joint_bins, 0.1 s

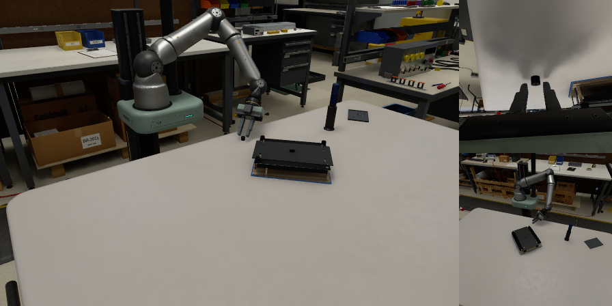R joints -101 62 -47 114 5 45 119, 325 272 28, 36 -62 -70, 87 50 0, 27. Torso joints 496. Base. Camera 1297 -514 576, -72 53 -46, 59 81 1

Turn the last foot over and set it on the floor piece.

129 129 128 127 128 128 128 62 128 128 128 128
